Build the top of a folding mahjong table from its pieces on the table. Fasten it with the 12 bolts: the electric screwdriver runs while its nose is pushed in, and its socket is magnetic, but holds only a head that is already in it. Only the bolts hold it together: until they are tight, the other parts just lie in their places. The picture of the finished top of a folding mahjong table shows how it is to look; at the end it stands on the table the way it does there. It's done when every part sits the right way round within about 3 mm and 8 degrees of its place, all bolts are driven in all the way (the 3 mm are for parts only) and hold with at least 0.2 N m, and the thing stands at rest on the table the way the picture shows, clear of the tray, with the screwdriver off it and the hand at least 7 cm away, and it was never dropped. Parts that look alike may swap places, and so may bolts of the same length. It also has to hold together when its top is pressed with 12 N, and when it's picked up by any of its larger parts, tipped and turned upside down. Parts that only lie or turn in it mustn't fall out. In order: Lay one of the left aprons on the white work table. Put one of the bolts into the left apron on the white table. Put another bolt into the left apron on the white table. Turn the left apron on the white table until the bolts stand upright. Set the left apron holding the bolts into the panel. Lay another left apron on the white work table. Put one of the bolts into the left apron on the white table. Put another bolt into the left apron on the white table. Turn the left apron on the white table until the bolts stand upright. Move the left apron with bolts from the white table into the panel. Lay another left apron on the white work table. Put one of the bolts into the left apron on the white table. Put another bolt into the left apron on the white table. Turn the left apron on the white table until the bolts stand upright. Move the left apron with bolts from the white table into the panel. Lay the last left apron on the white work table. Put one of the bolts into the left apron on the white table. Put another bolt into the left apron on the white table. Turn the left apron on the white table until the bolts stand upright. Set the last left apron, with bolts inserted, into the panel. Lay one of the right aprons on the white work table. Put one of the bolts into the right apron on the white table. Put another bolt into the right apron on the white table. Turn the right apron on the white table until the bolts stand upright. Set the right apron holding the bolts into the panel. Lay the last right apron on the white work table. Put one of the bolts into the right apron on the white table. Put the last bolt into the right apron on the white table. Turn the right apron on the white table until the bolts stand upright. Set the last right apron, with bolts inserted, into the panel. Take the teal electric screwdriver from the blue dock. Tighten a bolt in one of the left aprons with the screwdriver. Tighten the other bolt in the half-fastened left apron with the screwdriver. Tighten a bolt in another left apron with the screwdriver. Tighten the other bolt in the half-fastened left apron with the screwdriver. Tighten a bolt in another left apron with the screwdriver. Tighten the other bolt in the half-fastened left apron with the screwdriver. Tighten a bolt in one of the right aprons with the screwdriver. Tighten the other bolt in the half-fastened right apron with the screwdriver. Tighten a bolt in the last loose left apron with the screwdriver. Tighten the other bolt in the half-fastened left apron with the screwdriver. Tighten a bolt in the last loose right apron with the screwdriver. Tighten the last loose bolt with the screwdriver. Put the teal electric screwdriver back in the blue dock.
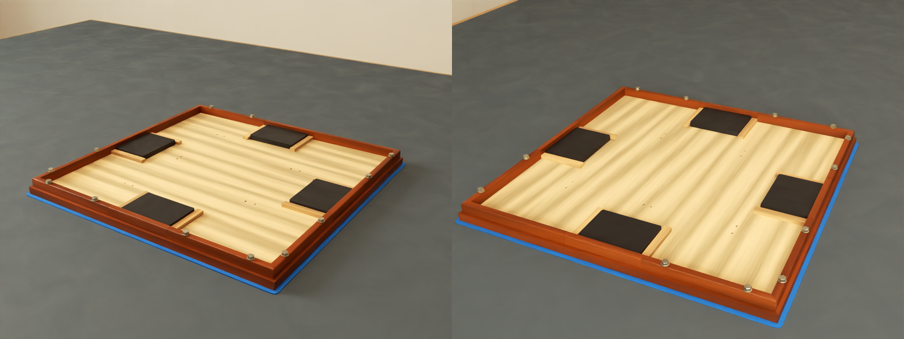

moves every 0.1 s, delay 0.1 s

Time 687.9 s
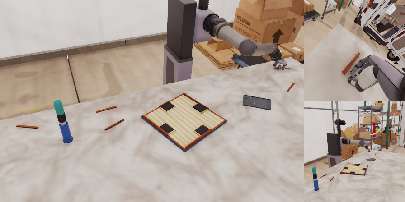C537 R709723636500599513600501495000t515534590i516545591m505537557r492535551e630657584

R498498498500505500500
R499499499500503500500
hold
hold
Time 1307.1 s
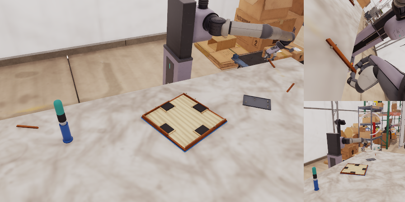C537 R705725670499600501400499496000t515531589i515549590m506536555r492534549e670656637

Rt501508497i501492496
Rm500501499
Rr500501499
hold
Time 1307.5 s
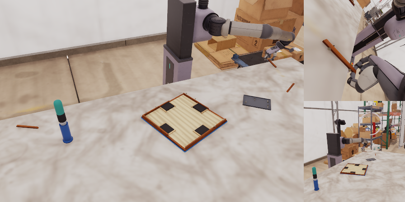C537 R705725670499600501400499496000t514531589i515548591m505537553r492535547e670656637

R499496501500500499500
R499494500500500496500
R499494500500501490500
R499495499500502485500
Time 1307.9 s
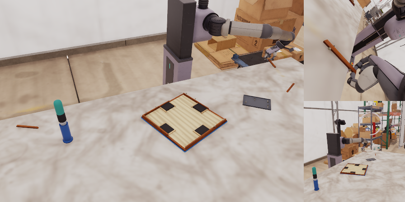C537 R705724670500600501400500496000t514531589i515548591m505537553r492536547e670655637

R498496500500502481500
R499497500500502480500
R499497501500502479500
R499497501500503479500e489491474
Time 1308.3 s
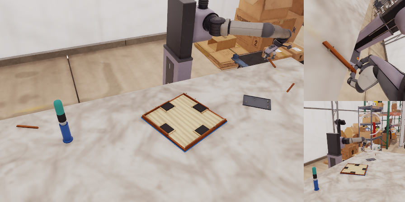C537 R706723670523597500403523499000t514531589i515548591m505537553r492536547e667649625

R499497501500502478500
R498498500500502478500
R499498500499502479500
R499498500499502479500
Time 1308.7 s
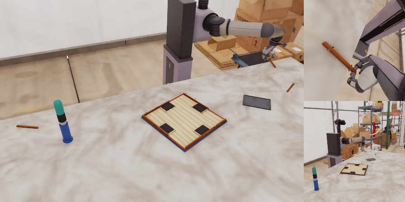C537 R706723670545589499411545501000t514531589i515548591m505537553r492536547e664647619

R499498501499502479500t502508496
R499499500500502479500
R499499500499502479500
R499499500499502478500e495501491
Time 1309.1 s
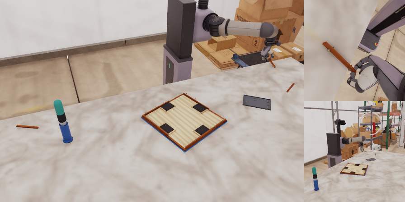C537 R707722669568573497427568503000t515531589i515548591m505537553r492536547e660644613

R499498501498502478500
R498499501498502479500
R499499501498502479500
R499499500498502478500
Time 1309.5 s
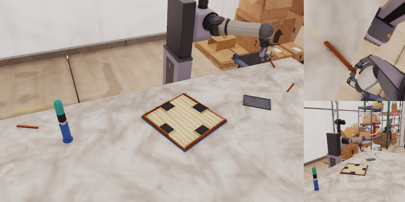C537 R707721669583556494444583503000t515531589i515548591m505537553r492536547e660645612

R500499500498502478500
R500499500498502478500
R500499501498503479500e505511506
R500499501498502480500
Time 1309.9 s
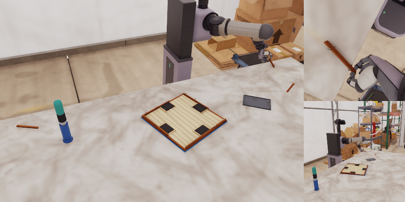C537 R708720668594533491468595503000t515531589i515548591m505537553r492536547e660646613

R499499501499502482500
R499500501499501485500
R499499501499501489500
R500499501499501493500
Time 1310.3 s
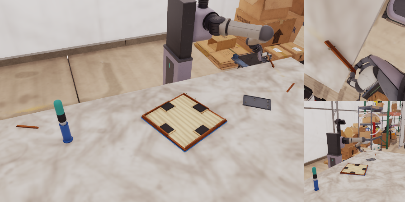C537 R708720668599511488489599502000t515531589i515548591m505537553r492536547e662650615

R500499501499500496500
hold
hold
R499499500
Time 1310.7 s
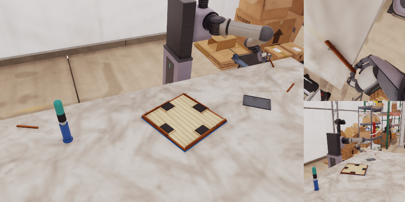C537 R709719669599504487496600501000t515531589i515548591m505537553r492536547e663651617

hold
hold
hold
hold
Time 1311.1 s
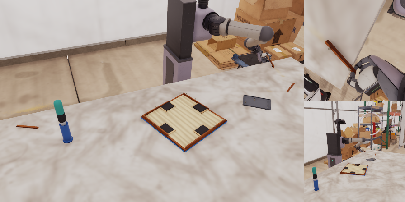C537 R708719668599504487496600501000t515531589i515548591m505537553r492536547e663651616

hold
hold
hold
hold
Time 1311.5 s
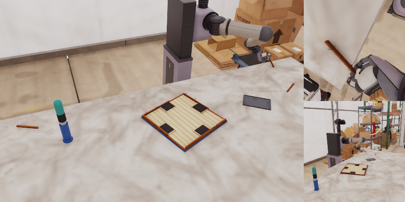C537 R708719668599504487496600501000t515531589i515548591m505537553r492536547e663651616

hold
hold
hold
hold
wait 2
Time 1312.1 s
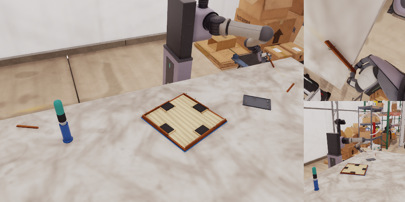C537 R708719668599504487496600501000t515531589i515548591m505537553r492536547e663651616

R499499501500500499500
R500499501500501498500t500508497
R499500501499501498500
R499501501499500498500
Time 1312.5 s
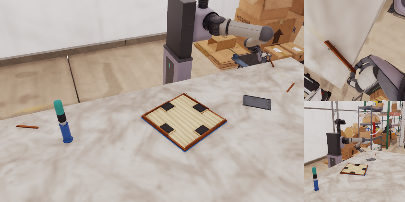C537 R709719668599503487497600501000t515531590i515548591m505537553r492536547e663651617

R499502501t501508496
R499503501500500499500
R499503501
hold
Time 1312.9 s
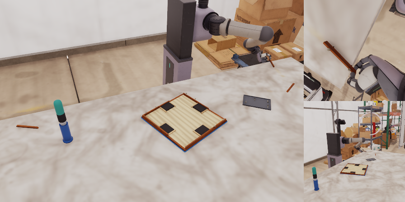C537 R708720669599502487499600501000t515531590i515548591m505537553r492536547e664652618

R499501500
hold
hold
hold
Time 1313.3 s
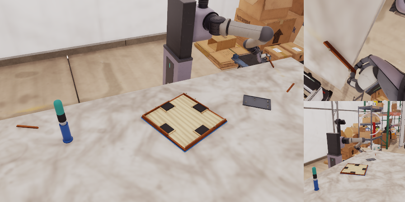C537 R708721668599501487499600501000t515531590i515548591m505537553r492536547e664652618

R499500501
hold
hold
hold
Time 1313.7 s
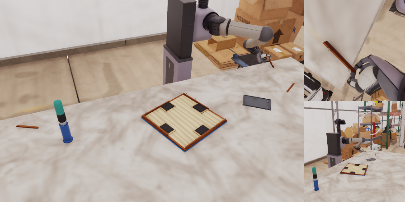C537 R708721668599502487499600501000t515531590i515548591m505537553r492536547e664652618

Rt501506497i501494497
Rt501505498i501495498
Rt501503498i501496498
Rt500503499
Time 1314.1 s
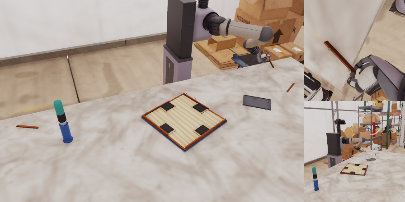C537 R708721668599502487499600501000t515531590i515549591m505537553r492536547e664652618

Rt500502499i500498499
Rt500501500i500499500
Rt500499500i500501500
hold
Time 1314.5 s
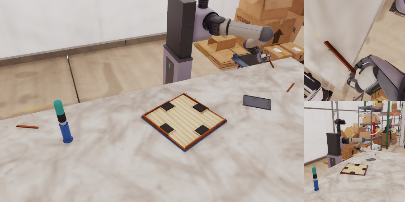C537 R708721668599502487499600501001t515530590i515550592m505537553r492536547e664652618

hold
Rt500499500i500502500
Rt500494501i499506500m500499503r500499503
Rt500493500i499507500m500499506r500499504
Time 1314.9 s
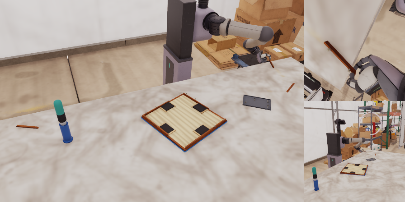C537 R708721668599502487499600501005t515528590i515552591m505537553r492536547e664652618

Rt499495500i499504500m500499507r500499504
Ri500501500m500500505r500499505
Rm500500504r500499504
Rr500499504
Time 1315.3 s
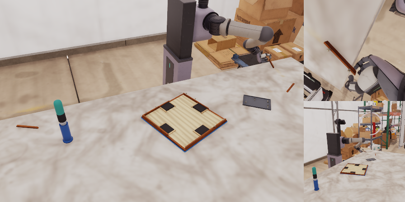C537 R708721668599502487499600501011t514523590i514556591m505536560r492534553e664652618

hold
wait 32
R497499501
R493499501
R487499502
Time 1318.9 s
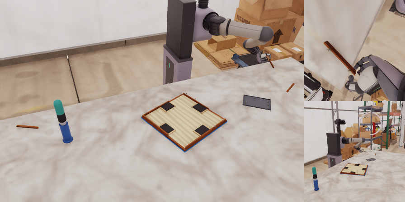C537 R708721669599502487498600501011t514523590i515556591m505536562r492533556e664652618

R483498503500500501500
R483493503501500508500
R487487502502500516500
R493480501503500526500e487480478
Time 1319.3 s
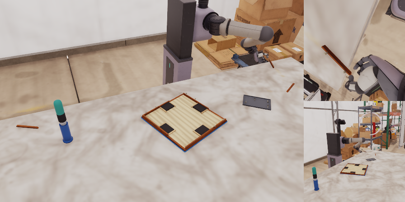C537 R702719669599510487490600501011t514523590i515556591m505536562r492533556e663650616

R498477501504500532500
R504479501505500536500
R508483500506500538500
R511486500506500538500e497490498
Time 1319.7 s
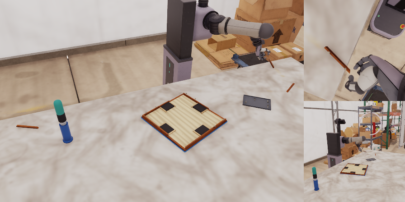C537 R702714669587548488452587505011t514523590i515556591m505536562r492533556e659643610

R512487500506500538500
R512489500506500538500
R512490500506502537500
R509492499507510530500
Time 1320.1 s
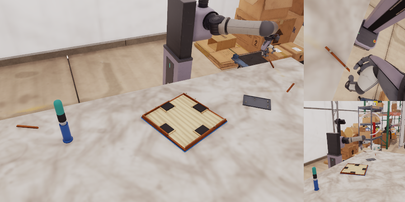C537 R706711669556582492419557510011t514523590i515556591m505536562r492533556e661641614

R505494497507519521500
R502496494505528513500e501507500
R500497492504533508500
R499498492503537506500
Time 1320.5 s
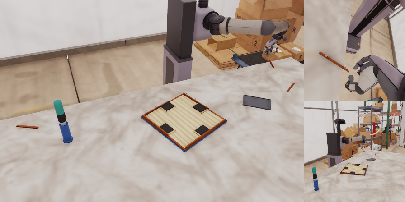C537 R707710668536592487414539533011t514523590i515556591m505536562r492533556e662642617

R499498492503538505500
R500497491503538504500
R500497491503538503500
R499498491504537503500
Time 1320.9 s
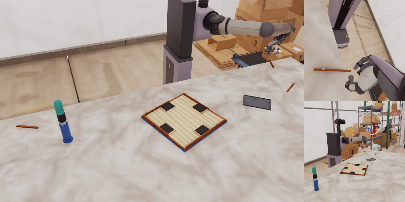C537 R707710664522595477435532569011t514523590i515556591m505536562r492533556e660643613

R499498491505537502500
R499498490505537502500e484506479
R500498490505538501500
R499498490505538501500
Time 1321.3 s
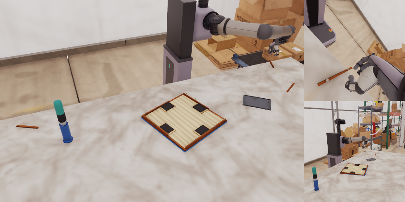C537 R706709660508596475471526592011t514523590i515556591m505536562r492533556e656643607

R499497491506538501500
R499498490506538500500
R499498490505538499500
R499498490505537498500
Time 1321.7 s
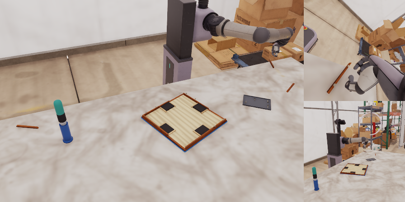C537 R706709656495598481521520596011t514523590i515556591m505536562r492533556e648646597

R498498490505537498500
R498498490505538497500
R498498490505538497500
R498498490504538496500
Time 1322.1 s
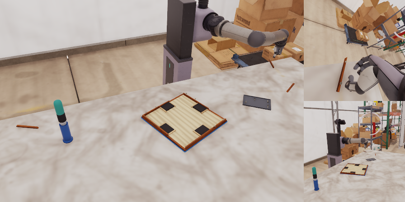C537 R706708652491599489561514578011t514523590i515556591m505536562r492533556e640649591

R498498490504538496500
R498498490503538495500
R498498490503538495500
R498498491502537495500
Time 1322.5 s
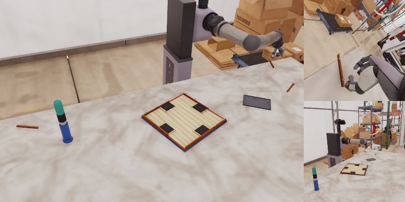C537 R705708649492600496587509548011t514523590i515556591m505536562r492533556e635652588

R498498491502536495500
R498498492501532495500
R498498494501526496500
R499499496501519497500
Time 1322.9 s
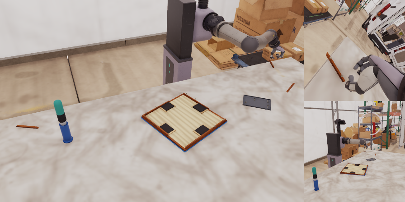C537 R704708646498600500600502506011t514523590i515556591m505536562r492533556e633653586

R499499498500512499500
R499500499500506500500
hold
hold
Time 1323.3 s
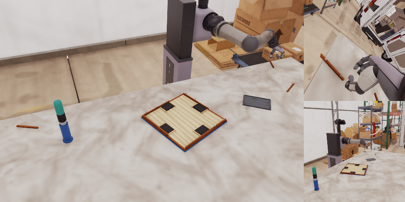C537 R704708645499600501600501495011t514523590i515556591m505536562r492533556e634653587

hold
R500499501
hold
Rt500499502i499502503m500500502
Rt501493508i500510510m499502513
Rt501481514i502522514m498513531
Rt500473511i503527509m499540539
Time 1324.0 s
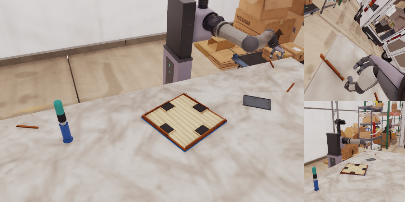C537 R704708645499600501600501495019t515519596i514563599m505536571r492533556e634653587

Rt498475504i505521502m501550528
Ri504510499m502536511
Ri503503499m501520500
Rt499497499
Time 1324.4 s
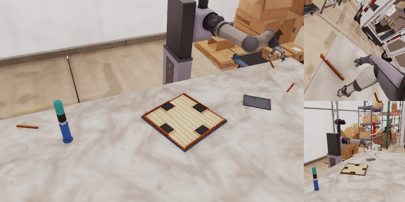C537 R704708645499600501600501495081t513491603i519588604m505586606r492533556e634653587

Rt500501500i501499500m500500499
R500501501t500514501i500489501m500489500
R500503501t500517501i500485501m500487500
R500505501t500514500i500487500m500487500
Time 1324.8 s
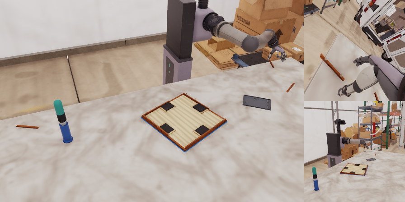C537 R704708645499600501600501495065t513501604i520579605m505579605r492533556e634653587

R499505501t500513500i500489500m500488500
R499506501t500514500i500488500m500488500
R499506501t500515500i500488500m500488500
R500507500t500512500i500488500m500488500
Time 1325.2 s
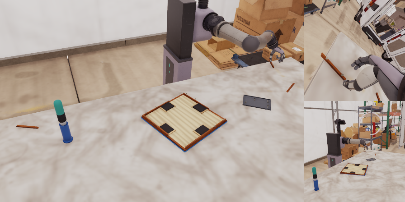C537 R704710645499600501600501495034t513518604i520564605m505564605r492533556e634653587

R500506500t500509500i500488500m500488500
Rt500500499i500499500m500499500
R499502501t500505499i499497499m500498499r500500499
Rt501510497i499495498m500496498r500500497
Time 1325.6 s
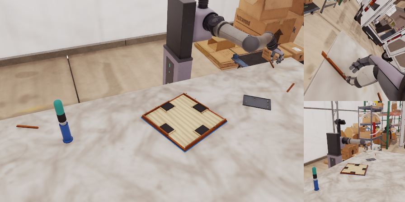C537 R704712645499600501600501495020t513524604i520556605m505557605r492533556e635653587

hold
R500499501r500500497
Rt500503499i500498500m500498500r500500498
Rr500500498
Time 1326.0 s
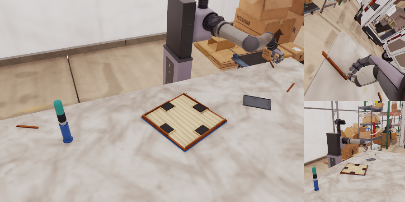C537 R704712645499600501600501495004t514534601i519550604m505552603r492534552e635653587

Rt500502500i500499500m500499500r500500498
Ri500498500m500498500r500500498
Rt500502500r500500498
Rt500502500i500498500m500498500r500501498
Rt499491503i501503501m500502502r500500506
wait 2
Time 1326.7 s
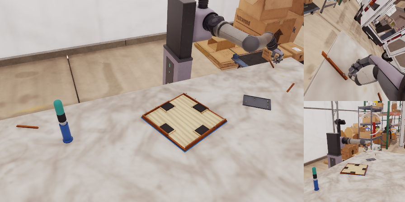C537 R704712645499600501600501495001t513535602i519548604m505549604r492534550e635653587

hold
hold
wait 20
R499499502
R499500504
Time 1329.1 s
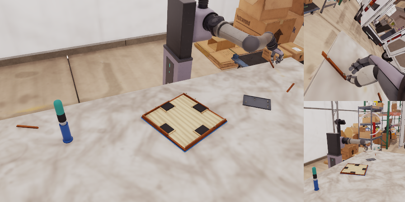C537 R704712645499600501600501495011t513527604i520551605m505551605r492534555e635653587

R500501508
R500502513
R501503518500501500500
R500504521
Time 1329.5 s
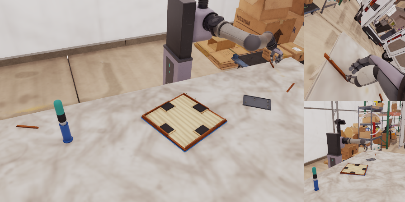C537 R704713648499600501600501495011t513527604i520551605m505551605r492534555e637652588

R500506520
R500509517e515497510
R500511512
R500511507
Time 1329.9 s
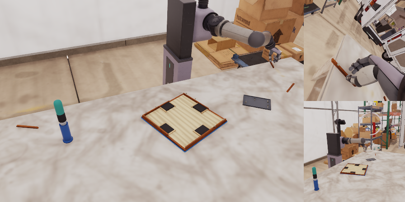C537 R704716654498600501600502494011t513527604i520551605m505551605r492534555e644649593

R500510503
R500508501
R499506501
R500504501
